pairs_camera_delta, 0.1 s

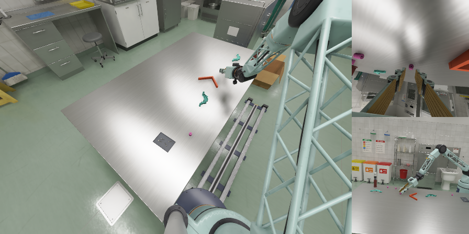R 425 -414 1037, -5 -43 90, -100 5 -3, 36. Base. Head 38 56. Camera 666, 0 -56 -83

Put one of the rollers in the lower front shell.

position x=+0 y=+9 z=+11 rotation rx=-0.3 ry=-0.2 rz=-0.1 | base forward=+0 left=+0 turn_left=+0.0
